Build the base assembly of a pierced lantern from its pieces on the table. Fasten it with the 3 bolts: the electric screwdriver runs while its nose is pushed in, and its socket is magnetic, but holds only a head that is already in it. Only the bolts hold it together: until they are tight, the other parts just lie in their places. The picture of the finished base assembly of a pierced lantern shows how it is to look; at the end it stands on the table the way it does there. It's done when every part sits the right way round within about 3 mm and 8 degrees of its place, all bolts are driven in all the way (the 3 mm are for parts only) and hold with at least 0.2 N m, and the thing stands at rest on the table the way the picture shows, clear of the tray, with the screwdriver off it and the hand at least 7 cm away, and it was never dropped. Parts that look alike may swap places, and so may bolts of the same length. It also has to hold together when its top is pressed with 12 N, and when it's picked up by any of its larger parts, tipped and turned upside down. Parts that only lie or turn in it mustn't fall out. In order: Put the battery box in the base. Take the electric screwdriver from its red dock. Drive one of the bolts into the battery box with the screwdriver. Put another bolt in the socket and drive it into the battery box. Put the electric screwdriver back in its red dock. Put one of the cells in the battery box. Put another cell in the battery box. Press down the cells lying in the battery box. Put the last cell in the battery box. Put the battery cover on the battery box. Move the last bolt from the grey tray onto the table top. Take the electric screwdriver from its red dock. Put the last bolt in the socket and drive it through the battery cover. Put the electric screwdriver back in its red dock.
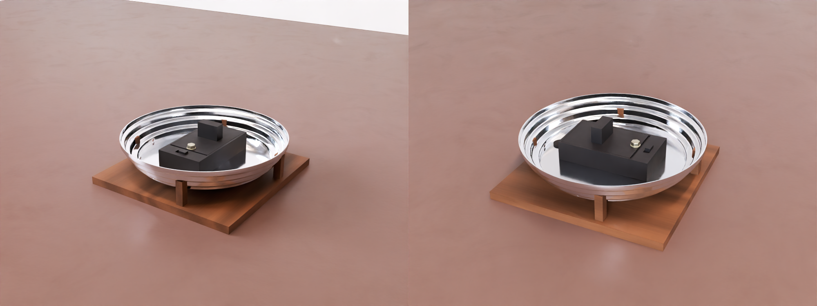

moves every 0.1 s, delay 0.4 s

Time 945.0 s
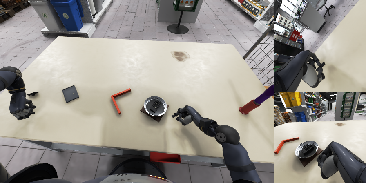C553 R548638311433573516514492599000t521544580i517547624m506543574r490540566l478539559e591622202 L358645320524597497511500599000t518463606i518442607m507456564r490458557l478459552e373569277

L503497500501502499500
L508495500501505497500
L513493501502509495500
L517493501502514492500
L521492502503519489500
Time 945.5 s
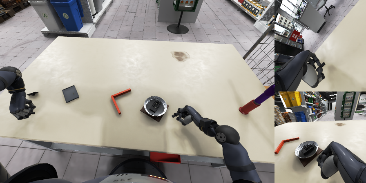C553 R548638311433573516514492599000t521544580i517547624m506543574r490540566l478539559e591622202 L358644320525597497512500599000t518463606i518442607m507456564r490458557l478459552e373568276

L526491503504523486500
L529491504505525484500
L530492506505527484500
L532493507504527484500t500497498
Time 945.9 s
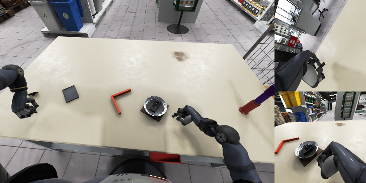C553 R548638311433573516514492599000t521544580i517547624m506543574r490540566l478539559e591622202 L366641320535594494532494595000t518463606i518442607m507456564r490458557l478459552e371566274

L533494507504527484500
L533494507504527484500
L533494507505527483500
L534494507505527483500e504499508
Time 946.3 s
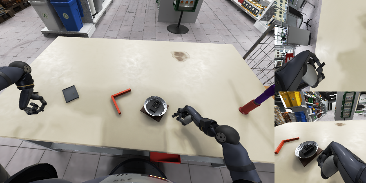C553 R548638311433573516514492599000t521544580i517547624m506543574r490540566l478539559e591622202 L378637322550585485559479578000t518463606i518442607m507456564r490458557l478459552e370565273

L534495507504528484500
L534496506504528485500
L534497505505527484500
L535496506505527484500
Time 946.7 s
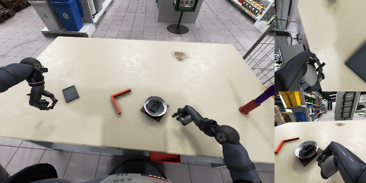C553 R548638311433573516514492599000t521544580i517547624m506543574r490540566l478539559e591622202 L395634324560571464578455542000t518463606i518442607m507456564r490458557l478459552e372566275

L535495506504527484500
L536496506505527485500
L536498505505527485500
L537499505505528485500e511504515
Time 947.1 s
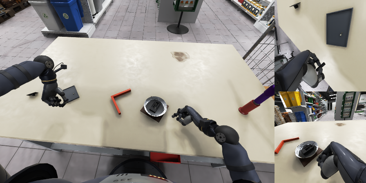C553 R548638311433573516514492599000t521544580i517547624m506543574r490540566l478539559e591622202 L408633325558562446577437510000t518463606i518442607m507456564r490458557l478459552e374567279

L537499505506528485500
L538498506506527485500
L538498506506527485500
L538498505506527485500
